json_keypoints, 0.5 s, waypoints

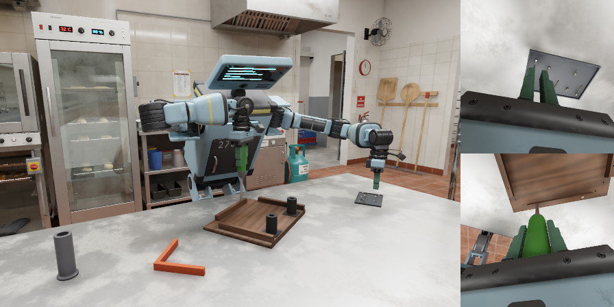R 404 -139 186, 0 -1 -100, 54 -84 1, 34. L 564 426 48, 0 0 -100, 53 -85 0, 11. Base. Camera 1323 -665 421, -87 45 -19, 46 89 -1
{"right": {"points": [403.6, -138.0, 305.7, 389.3, -116.7, 185.4, 418.4, -161.7, 186.0]}, "left": {"points": [564.1, 427.0, 168.4, 571.7, 413.6, 48.4, 555.4, 439.4, 48.4]}, "base": [0.0, 0.0, 0.000]}

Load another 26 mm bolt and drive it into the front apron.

{"right": {"points": [403.9, -139.6, 301.8, 392.1, -120.6, 182.0, 415.8, -157.2, 181.7]}, "left": {"points": [564.2, 427.0, 169.3, 572.0, 413.3, 49.4, 555.4, 439.6, 49.3]}, "base": [0.0, -0.2, 0.000]}
